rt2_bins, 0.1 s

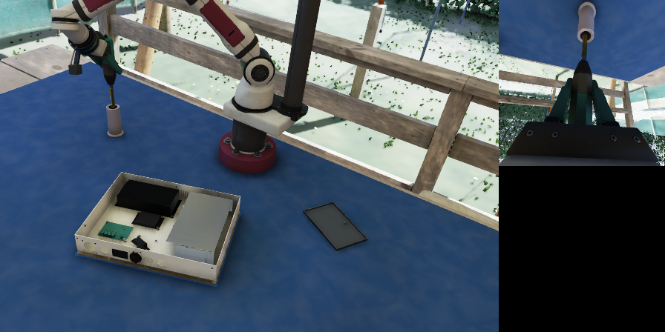R 151 -380 213, -65 -16 -75, 23 -97 0, 34. Camera 969 546 768, -71 -39 -58, -54 84 9

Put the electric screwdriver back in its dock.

0 129 128 119 128 128 128 255
